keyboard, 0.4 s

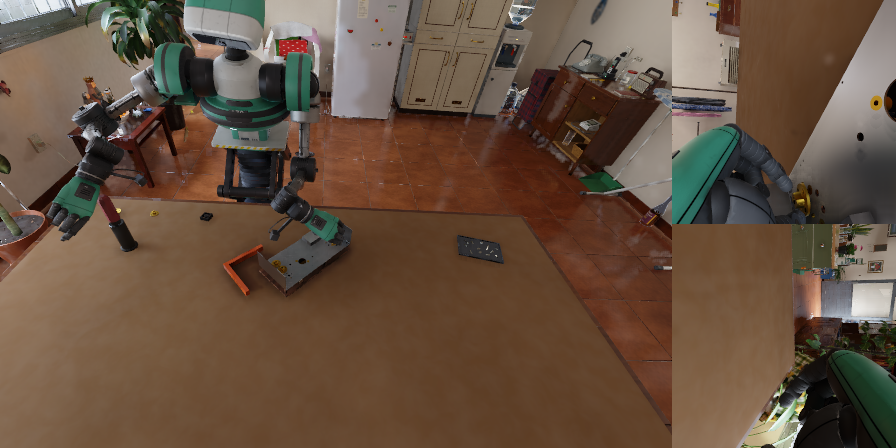R -643 583 562, -66 71 -26, 37 0 -93, 23, tips 15 21 124, 15 74 125, 7 44 74, -10 40 66, -21 39 59. L 46 704 696, 43 78 45, -76 4 65, 9, tips 15 -29 125, 16 -64 125, 6 -44 74, -10 -40 66, -21 -39 60. Base. Camera 1515, 5 68 74, 100 -7 0

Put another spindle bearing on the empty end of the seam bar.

R> x1 L> f6
